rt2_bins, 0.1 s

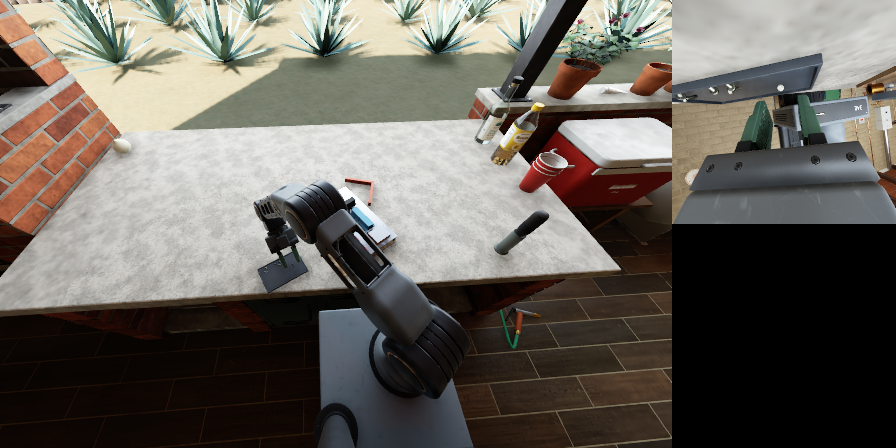R 362 288 39, -68 -32 -67, 42 -91 0, 34. Base. Head -4 54. Camera 13 162 716, 59 -4 -81, -7 -100 0

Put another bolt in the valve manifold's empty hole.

0 129 128 128 123 140 128 163 128 128 128 128 128
